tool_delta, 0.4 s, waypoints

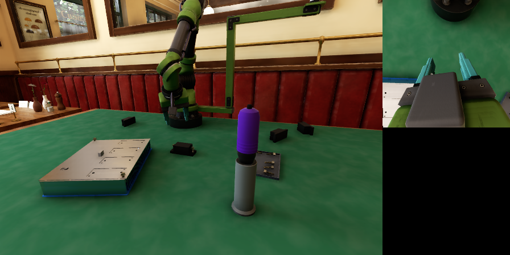R -62 191 696, 1 84 54, 97 -13 18, 62. Camera 283, -1 31 95, 100 4 0

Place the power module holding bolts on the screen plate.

R458484480534489451500
